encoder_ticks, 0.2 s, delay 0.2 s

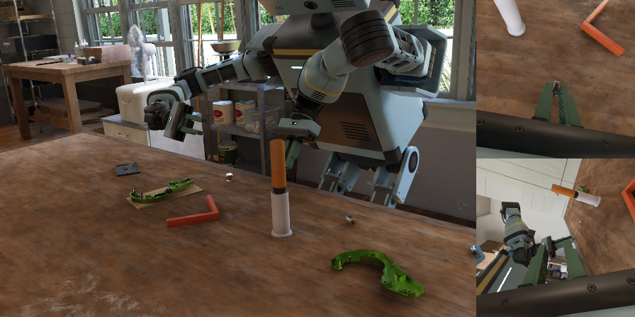R joints 86 66 -70 102 -12 55 -38, 474 -184 951, -1 100 -3, 48 -2 -88, 25. L joints 138 13 -119 138 -125 84 128, 396 66 862, 60 3 -80, -4 -100 -7, 11. Torso joints 361. Base. Camera 1318 863 1264, -65 -70 -30, -71 70 -7
3030,2797,1249,3213,1915,2673,1614,25,3622,2196,699,3622,621,3008,3503,11,361,0,0,2048

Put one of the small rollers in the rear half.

2998,2741,1310,3216,1828,2632,1372,25,3688,2355,709,3580,687,2696,3059,0,361,0,0,2048
